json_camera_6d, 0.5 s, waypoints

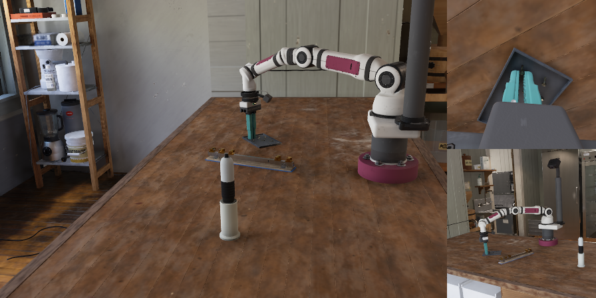R 110 -52 1767, 6 96 28, 69 -24 68, 6. Camera 516, -4 -95 -31
{"arm": {"position": [0.110, -0.052, 1.767], "rotation": [-0.720, -0.149, 0.678, 0.692, -0.242, 0.681], "gripper": 0.006}}

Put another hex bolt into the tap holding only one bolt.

{"arm": {"position": [0.110, -0.063, 1.762], "rotation": [-0.720, -0.148, 0.678, 0.691, -0.243, 0.681], "gripper": 0.004}}
